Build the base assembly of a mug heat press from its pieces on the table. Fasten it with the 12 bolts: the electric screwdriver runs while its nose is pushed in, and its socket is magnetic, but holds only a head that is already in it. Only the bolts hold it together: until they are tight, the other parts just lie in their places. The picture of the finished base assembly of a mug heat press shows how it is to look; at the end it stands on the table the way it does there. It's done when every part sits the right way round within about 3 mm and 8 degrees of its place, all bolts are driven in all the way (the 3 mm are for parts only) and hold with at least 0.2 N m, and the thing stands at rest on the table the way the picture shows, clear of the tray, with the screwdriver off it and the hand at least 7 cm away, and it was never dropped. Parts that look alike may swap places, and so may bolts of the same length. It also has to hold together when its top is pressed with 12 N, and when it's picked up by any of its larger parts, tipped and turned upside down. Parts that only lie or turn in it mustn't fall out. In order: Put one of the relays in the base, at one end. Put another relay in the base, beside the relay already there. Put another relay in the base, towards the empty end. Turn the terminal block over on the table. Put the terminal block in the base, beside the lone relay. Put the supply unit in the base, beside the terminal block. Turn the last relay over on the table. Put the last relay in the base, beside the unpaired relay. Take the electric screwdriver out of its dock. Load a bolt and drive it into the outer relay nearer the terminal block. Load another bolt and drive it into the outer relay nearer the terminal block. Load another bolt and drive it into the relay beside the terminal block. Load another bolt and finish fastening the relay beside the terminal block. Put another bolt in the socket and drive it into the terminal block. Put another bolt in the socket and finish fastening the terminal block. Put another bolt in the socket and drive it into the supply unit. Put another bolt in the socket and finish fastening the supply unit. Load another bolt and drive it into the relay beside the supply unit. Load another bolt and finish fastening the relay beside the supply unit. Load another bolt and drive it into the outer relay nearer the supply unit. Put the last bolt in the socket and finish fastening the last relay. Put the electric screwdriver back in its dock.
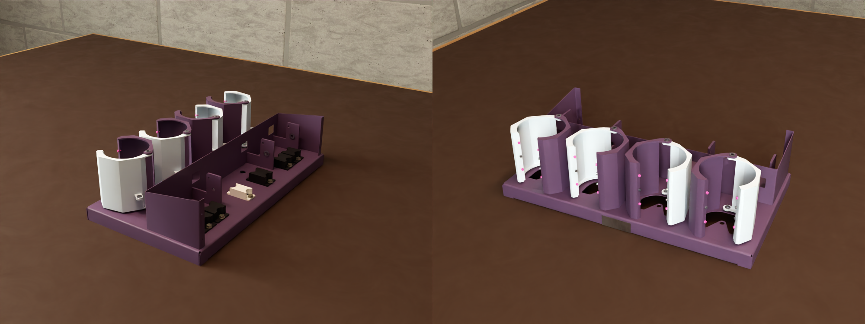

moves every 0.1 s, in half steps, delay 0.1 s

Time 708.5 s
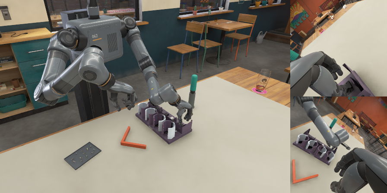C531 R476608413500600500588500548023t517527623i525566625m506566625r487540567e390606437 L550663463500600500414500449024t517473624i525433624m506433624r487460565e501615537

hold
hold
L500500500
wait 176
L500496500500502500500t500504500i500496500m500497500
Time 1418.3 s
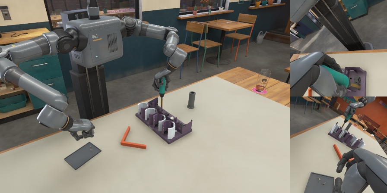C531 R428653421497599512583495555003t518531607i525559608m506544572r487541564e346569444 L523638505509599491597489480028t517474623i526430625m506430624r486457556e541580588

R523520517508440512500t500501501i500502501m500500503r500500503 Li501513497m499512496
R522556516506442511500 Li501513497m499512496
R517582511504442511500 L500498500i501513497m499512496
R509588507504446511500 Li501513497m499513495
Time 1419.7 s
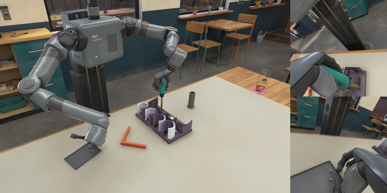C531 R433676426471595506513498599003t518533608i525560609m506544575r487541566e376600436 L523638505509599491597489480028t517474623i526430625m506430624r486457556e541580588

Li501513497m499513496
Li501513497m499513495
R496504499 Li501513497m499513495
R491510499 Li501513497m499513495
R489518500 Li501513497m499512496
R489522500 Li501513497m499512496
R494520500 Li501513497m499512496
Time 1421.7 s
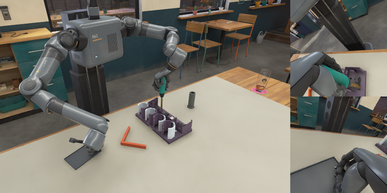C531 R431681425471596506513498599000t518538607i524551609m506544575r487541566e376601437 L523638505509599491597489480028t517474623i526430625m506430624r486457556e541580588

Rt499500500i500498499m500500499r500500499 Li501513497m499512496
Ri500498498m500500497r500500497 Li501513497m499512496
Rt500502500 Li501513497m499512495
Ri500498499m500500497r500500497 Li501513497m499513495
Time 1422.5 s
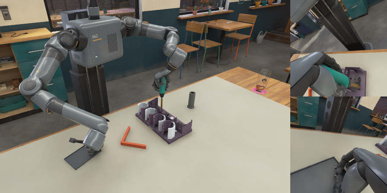C531 R431681425471596506513498599000t518538606i524550608m506544568r487541561e376601437 L523638505509599491597489480028t517474623i526430625m506430624r486457556e541580588

Li501513497m499513495
Rt499502500 Li501513497m499513495
Li501513497m499512496
Li501513497m499512496
R499504503 Li501513497m499512496
Li501513497m499513495
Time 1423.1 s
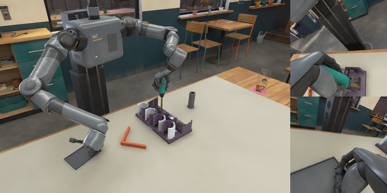C531 R431681425471596506513498599000t518538606i524550608m506544568r487542560e376601437 L523638505509599491597489480028t517474623i526430625m506430624r486457556e541580588

R499502503 Li501513497m499513495
R501498502 Li501513497m499512496
R501494502t500502500 Li501513497m499512496
R500488500e498488494 Li501513497m499512496
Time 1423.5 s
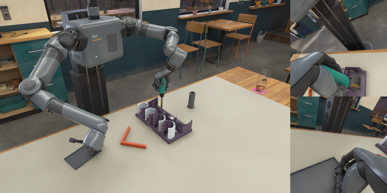C531 R431681425471596506513498599000t517538607i524550608m506544568r487542560e376601437 L523638505509599491597489480028t517474623i526430625m506430624r486457556e541580588

R498484501 Li501513497m499513496
R500484500 Li501513497m499513495
R498488501 Li501513497m499513495
R500492500t501502499 Li501513497m499513495
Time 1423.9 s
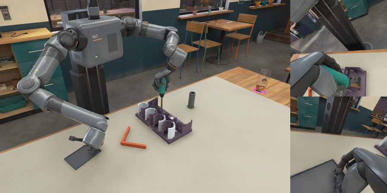C531 R431679425471595506513498599000t517538607i524550609m506544568r487542560e375599436 L523638505509599491597489480028t517474623i526430625m506430624r486457556e541580588

Li501513497m499512496
R500500500 Li501513497m499512496
Li501513497m499512496
Li501513497m499513495
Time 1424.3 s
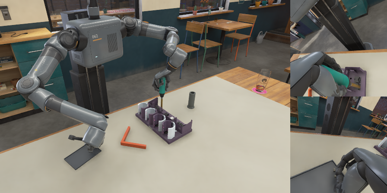C531 R431678425471595506513498599000t517539607i524550609m506544568r487542560e375599436 L523638505509599491597489480028t517474623i526430625m506430624r486457556e541580588

Li501513497m499513495
Li501513497m499512496
Li501513497m499512496
Li501513497m499512496
Li501513497m499513495
Li501513497m499513495
Li501513497m499512496
Li501513497m499512496
Li501513497m499512496
Li501513497m499513495
Li501513497m499513495
Li501513497m499512496
Li501513497m499512496
Li501513497m499512496
Rt502502499 Li501513497m499513495
Li501513497m499513495
Li501513497m499512496
Li501513497m499512496
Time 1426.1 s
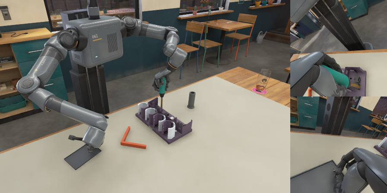C531 R431678425471595506513498599000t518538607i524550609m506544568r487542560e375599436 L523638505509599491597489480028t517474623i526430625m506430624r486457556e541580588

Li501513497m499512496
Li501513497m499513495
Li501513497m499513495
Li501513497m499512496
Li501513497m499512496
Li501513497m499512496
Li501513497m499513495
Li501513497m499513495
Li501513497m499512496
Li501513497m499512496
R502496499499504503500 Li501513497m499512496
R504492501498508505500 L500500500i501513497m499513495
R510488499496516508500 L500504500i501513497m499513495
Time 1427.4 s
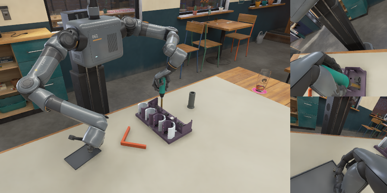C531 R431677425470595506514498599000t518538607i524551609m506544568r487542560e375599436 L523638505509599491597489480028t517474623i526430625m506430624r486457556e541580588

R516482499495524510500 L500506500i501513497m499512496
R524478496493532515500 L500510500i501513497m499512496
R534478494494538519500 L501512502i501513497m499512496
R540478492495540521500 L501512502i501513497m499512496
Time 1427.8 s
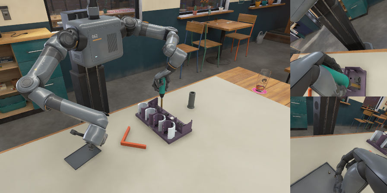C531 R434674425464593508531504595000t518538607i524551609m506544568r487542560e376598435 L523639505509599491597489480028t517474623i526430624m506430624r486457556e541580588

R540480492495542523500 Li501513497m499512496
R540482492498542524500 L500510500i501513497m499512496
R542484494502542523500 Li501513497m499512496
R542486492502542523500 L503510501i501513497m499512496
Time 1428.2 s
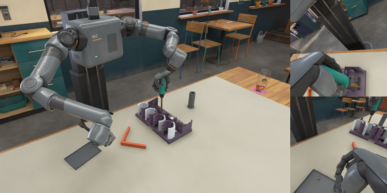C531 R442669424452586519557514581000t518538607i524551609m506544568r487542560e381598434 L523640505509599491597489480028t517474623i526430624m506430624r486457556e541580588

R542488494503542522500 L503510501i501513497m499512496
R542488494505540521500 Li501513497m499512496
R543488496507540521500 Li501513497m499512496
R541488496509542520500 Li501513497m499512496
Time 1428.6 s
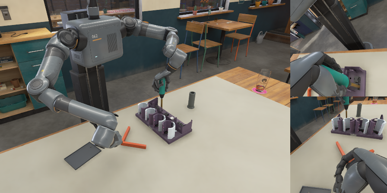C531 R451666423447576537576523560000t518538607i524551609m506544568r487542560e389599433 L523640505509599491597489480028t517474623i526430624m506430624r486457556e541580588

R542488498511542519500 L500510500i501513497m499512496
R540488499513542519500 Li501513497m499512496
R539488501514542516500 Li501513497m499512496
R537490504516542516500e506498500 L503510501i501513497m499512496
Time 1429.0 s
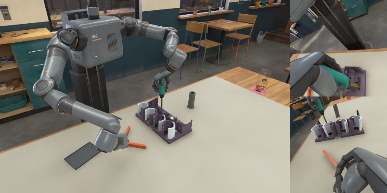C531 R461663423452564560588532536000t518538607i524551609m506544568r487542560e394600433 L523640505509599491597489480028t517474623i526430624m506431624r486457556e541581588

R536490506516542516500 Li501513497m499512496
R535490509517542513500 L501510502i501513497m499512496
R532490514518542511500 Li501513497m499512496
R529492517520542510500 Li501513497m499512496
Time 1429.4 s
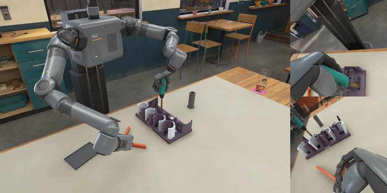C531 R469660425468551580591539512000t518538607i524551609m506544568r487542560e394601433 L523640505509599491597489480028t517474623i526430624m506430624r486457556e541580588

R528490520522542507500 Lt504474491i501513497m499512496
R526492525523542507500 L500510500i501513497m499512496
R523492528523542505500i500498499 Li501513497m499512496
R519492531522544503500 Lt503474491i501513497m499512496
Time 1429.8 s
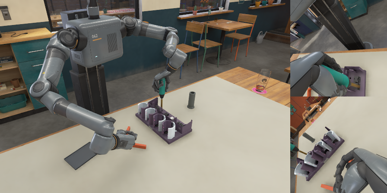C531 R476657430492535593589545490000t518538607i524551609m506544568r487542560e387603436 L523640505509599490597489480028t518474623i526430624m506431624r486457556e541581588

R516492535523544500500 L501510502i501513497m499512496
R511494538525542498500e436508524 Li501513497m499512496
R510498541524542496500 Lt502474491i501513497m499512496
R508500542521542495500 Li501513497m499512496
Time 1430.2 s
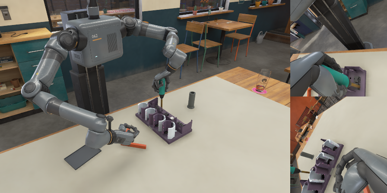C531 R481655439527516595581550469000t518538607i524550609m506544568r487542560e371606442 L523640505509599490597489480028t518474623i526430624m506431624r486457556e541581588

R505502545523542492500 L503510501i501513497m499512496
R502506542521540493500 Li501513497m499512496
R502508537518536492500 L501510502i501513497m499512496
R504508528514528491500 Li501513497m499512496
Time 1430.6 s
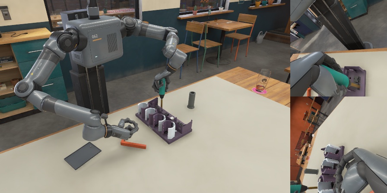C531 R483654447552502585573551455000t518538607i524550609m506544568r487542560e362609449 L523640505509599490597489480028t517474623i526430624m506431624r486457556e541581588

R502506518509520495500 Lt500474491i501513497m499511496
R501504510506510498500t500502499 Lt497474491i501514497m499510496
Li501514497m499511496
Li501513497m499512496
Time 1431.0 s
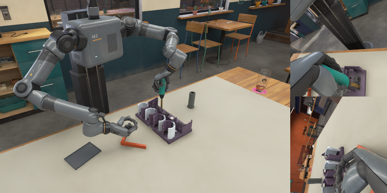C531 R483655451564493576567552448000t518538607i524550609m506544568r487542560e357612455 L523640505509599490597489481028t518474623i526429624m506431624r486457556e541581588

Li501513497m499512496
Li501513497m499512496
L500506500i501513497m499512496
L501502502i501513497m499512496
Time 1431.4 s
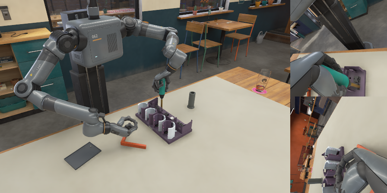C531 R483655451564493576567552448000t518539607i524550609m506544568r487542560e358612455 L523640505509599491597489480028t517474623i526430624m506431624r486457556e541581588

L501498502i501513497m499512496
L500492500i501513497m499512496
L500484500i501513497m499512496
L500476500i501513497m499512496
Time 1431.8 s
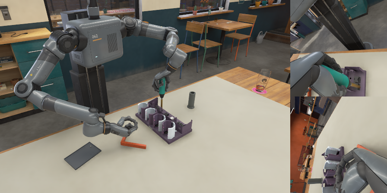C531 R483656451564493576567552448000t518539607i524550609m506544568r487542560e358612455 L523639505509599491597489480028t517474623i526430624m506430624r486457556e541580588

L500466500i501513497m499512496
L498472501i501513497m499512496
L498478501i501513497m499512496
L500488500i501513497m499512496
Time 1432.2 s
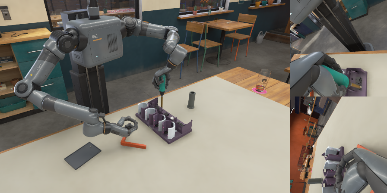C531 R483655451564493576567552448000t518539607i524550609m506544568r487542560e358612455 L523634505509599491597489480028t517474623i526430624m506430624r486457556e541578588

Li501513497m499512496
Li501513497m499512496
Lt503474491i501513497m499512496
Li501513497m499512496
Li501513497m499512496
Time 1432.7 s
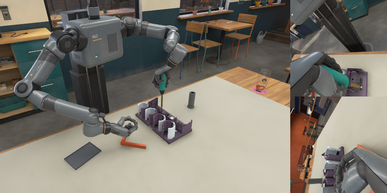C531 R484656451564493576567552448000t518539607i524550609m506544568r487542560e358612455 L523633505509599491597489480028t517474623i526430624m506430624r486457556e541578588

Li501513497m499512496
Li501513497m499512496
Li501513497m499512496
Li501513497m499512496
Li501513497m499512496
Li501513497m499512496
Li501513497m499512496
Li501513497m499512496
Li501513497m499512496
Li501513497m499512496
Li501513497m499512496
Li501513497m499512496
Li501513497m499512496
Li501513497m499512496
Li501513497m499512496
Li501513497m499512496
Li501513497m499512496
Li501513497m499512496
Li501513497m499512496
Li501513497m499512496
Lt504474491i501513497m499512496
Li501513497m499512496
Li501513497m499512496
Li501513497m499512496
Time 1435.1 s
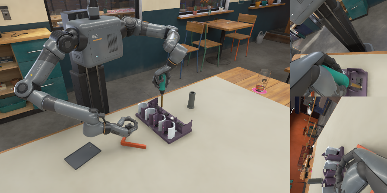C531 R484656451564493576567552448000t518539607i524550609m506544568r487542560e358612455 L523633505509599491597489480028t518474623i526430624m506431624r486457556e541578588

Li501513497m499512496
Lt502474491i501513497m499512496
Li501513497m499512496
Li501513497m499512496
Li501513497m499512496
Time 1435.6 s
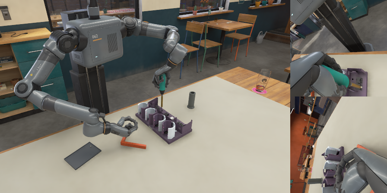C531 R484656451564493576567552448000t518539607i524550609m506544568r487542560e358612455 L523633505509599491597489480028t517474623i526430624m506431624r486457556e541578588

Li501513497m499512496
Li501513497m499512496
Li501513497m499512496
Li501513497m499512496
Li501513497m499512496
Li501513497m499512496
Li501513497m499512496
Li501513497m499512496
Li501513497m499512496
Li501513497m499512496
Li501513497m499512496
Li501513497m499512496
Li501513497m499512496
Li501513497m499512496
Li501513497m499512496
Li501513497m499512496
Li501513497m499512496
Li501513497m499512496
Li501513497m499512496
Li501513497m499512496
Li501513497m499512496
Li501513497m499512496
Li501513497m499512496
Li501513497m499512496
Li501513497m499512496
Li501513497m499512496
Li501513497m499512496
Li501513497m499512496
Li501513497m499512496
Li501513497m499512496
Li501513497m499512496
Li501513497m499512496
Li501513497m499512496
Li501513497m499512496
Li501513497m499512496
Li501513497m499512496
Li501513497m499512496
Li501513497m499512496
Li501513497m499512496
Li501513497m499512496
Li501513497m499512496
Li501513497m499512496
Li501513497m499512496
Li501513497m499512496
Li501513497m499512496
Li501513497m499512496
Li501513497m499512496
Li501513497m499512496
L498496501i501513497m499512496
L498488501i501513497m499512496
L497478499i501513497m499512496
L493464492500496500500i501513497m499512496
L488448485500494500500t502474492i501513497m499512496
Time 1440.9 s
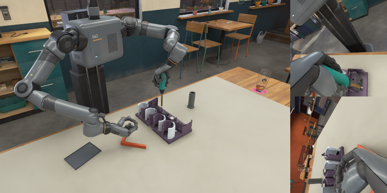C531 R484656451564493576567552448000t518539607i524550609m506544568r487542560e358612455 L523631505509599491597489480028t517474623i526430624m506431624r486457556e541577588

L481432475500492500500i501513497m499512496
L473424465500492500500i501513497m499512496
L465424455500492500500t502474491i501513497m499512496e508474455
L459432444501490502500i501513497m499512496
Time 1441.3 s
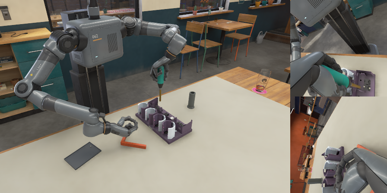C531 R484656451564493576567552448000t518539607i524550609m506544568r487542560e358612455 L519618499510599491598489486028t517474623i526430624m506430624r486457556e542574584

L454444435500490500500i501513497m499512496
L450454430500490500500i501513497m499512495
R505500507 L449464427500490500500i501513497m499512495
R512498515 L448474423498490501500i501513497m499512496e486488422
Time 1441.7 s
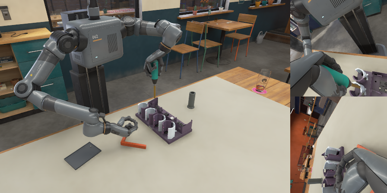C531 R484656451564493576567552448000t518539607i524550609m506544568r487542560e357612455 L509606486510599493599489493028t517474623i526430624m506430624r486457556e543570569

R519498525 L448490423498490501500i501513497m499512496
R526500531 L447504427498490501500i501513497m499512496
R529500534e514506485 L455516437498492501500i501513497m499512496
R528498533 L463520449498492501500i501513497m499512496e482504455
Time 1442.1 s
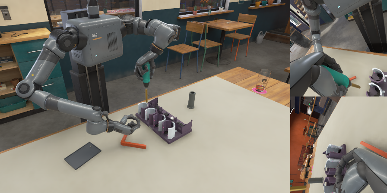C531 R488655456564493576568552448000t518539607i524550609m506544568r487542560e361612454 L496604467510599494599490501028t517474623i526430624m506430624r486457556e537570549

R522498526 L476520466i501513497m499512496
R512498517 L485516482497496499500i501513497m499512496
R506500511 L494512494i501513497m499512496
L497504499i501513497m499512496
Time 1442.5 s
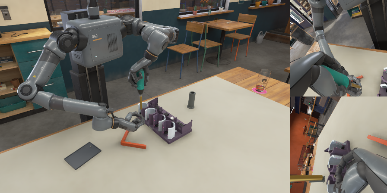C531 R492655461564493576568552448000t518539607i524550609m506544568r487542560e363612452 L492608461511599494599489505028t516474623i526430624m506430624r486457556e536570545

Li501513497m499512496
Li501513497m499512496
Li501513497m499512496
Li501513497m499512496
Li501513497m499512496
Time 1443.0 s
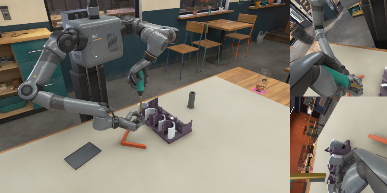C531 R493655461564493576567552448000t518539607i524550609m506544568r487542560e363612452 L492609461511599494599489505028t517474623i526430624m506430624r486457556e535571545

Li501513497m499512496
Li501513497m499512496
Li501513497m499512496
Li501513497m499512496
Li501513497m499512496
Lt503474492i501513497m499512496
Li501513497m499512496
Lt503474491i501513497m499512496
Li501513497m499512496
Li501513497m499512496
Li501513497m499512496
Lt504474491i501513497m499512496
Li501513497m499512496
Li501513497m499512496
Li501513497m499512496
Li501513497m499512496
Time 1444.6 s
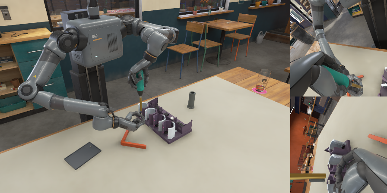C531 R493655461564493576567552448000t518539607i524550609m506544568r487542560e363612452 L492609461511599494599489505028t517474623i526430625m506430624r486457556e535571545

Li501513497m499512496
Li501513497m499512496
Li501513497m499512496
Li501513497m499512496
Li501513497m499512496
Li501513497m499512496
Li501513497m499512496
Lt502474492i501513497m499512496
Li501513497m499512496
Li501513497m499512496
Lt502474491i501513497m499512496
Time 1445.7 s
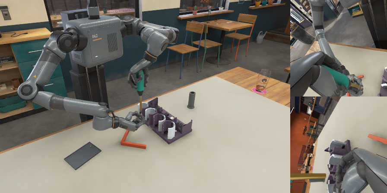C531 R493655461564493576567552448000t518539607i524550609m506544568r487542560e363612452 L492609461511599494599489505028t517474624i526430625m506430624r486457556e535571545

Li501513497m499512496
Li501513497m499512496
Lt503474491i501513497m499512495
Li501513497m499512495
Li501513497m499512496
Li501513497m499512496
Li501513497m499512496
Li501513497m499512496
Li501513497m499512496
Li501513497m499512496
Li501513497m499512496
Li501513497m499512496
Li501513497m499512496
Li501513497m499512496
Li501513497m499512496
Li501513497m499512496
Li501513497m499512496
Li501513497m499512496
Li501513497m499512496
Li501513497m499512496
Li501513497m499512496
Li501513497m499512496
Li501513497m499512496
Li501513497m499512496
Li501513497m499512496
Li501513497m499512496
Li501513497m499512496
Li501513497m499512496
Li501513497m499512496
Li501513497m499512496
Li501513497m499512496
Li501513497m499512496
Li501513497m499512496
Li501513497m499512496
Li501513497m499512496
Li501513497m499512496
Li501513497m499512496
Li501513497m499512496
Li501513497m499512496
L500498500i501513497m499512496
L500504500i501513497m499512496
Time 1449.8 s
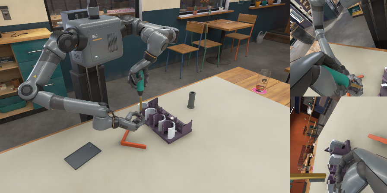C531 R493655461564493576567552448000t518539607i524550609m506544568r487542560e363612452 L492609461511599494599489505028t517474623i526430625m506430624r486457556e535571545

L501510502500502500500i501513497m499512496
R500500500 L499516504i501513497m499512496
L499518504i501513497m499512496
L499514503i501513497m499512496
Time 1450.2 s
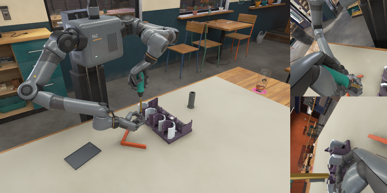C531 R493655461564493576567552448000t518539607i524550609m506544568r487542560e363612452 L492611461511599493599489504028t517474623i526430625m506430624r486457556e535572545

L498510501i501513497m499512496
L498506501500502500500i501513497m499512496
L500502500i501513497m499512496
Li501513497m499512496
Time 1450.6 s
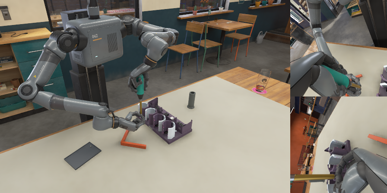C531 R493655461564493576567552448000t518539607i524550609m506544568r487542560e363612452 L492614461511599493599489504028t517474623i526430625m506430624r486457556e535573546

L501498502500498500500i501513497m499512496
L501498504500494500500i501513497m499512496
L499498504500490500500i501513497m499512496
L496498501500490500500i501513497m499513496
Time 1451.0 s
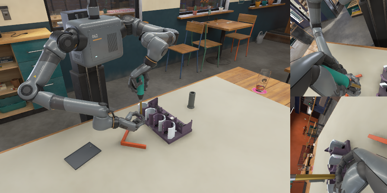C531 R493655461564493576567552448000t518539607i524550609m506544568r487542560e363612452 L492615461511599494599489505028t517474623i526430625m506430624r486457556e535574546

L497498497i501513497m499513496
L501498496500504500500i501513497m499512496
R500498500 L504500499500512500500i501513497m499512495
L501498504500514500500i501513497m499512495
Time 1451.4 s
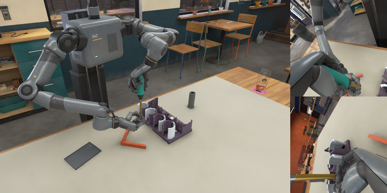C531 R493655461564493576567552448000t518539607i524550609m506544568r487542560e363612452 L492615461511599494599489508028t517474623i526430625m506430624r486457556e536574546

L498496507500514500500i501513497m499512495
L496498501500512500500i501513497m499512496
L497498497i501513497m499512496
L499498498500500500500i501513497m499512496
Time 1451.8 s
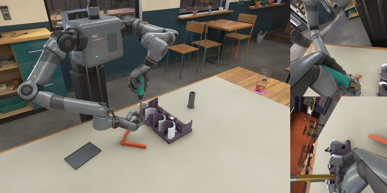C531 R493655461564493576567552448000t518539607i524550609m506544568r487542560e363612452 L492615461510599493599489498028t517474623i526430625m506430624r486457556e535574544

L502500499500494500500i501513497m499512496
L501500502500490500500i501513497m499512496
Rt501502499 L499500504500492500500i501513497m499512496
L499498503498496501500i501513497m499512496
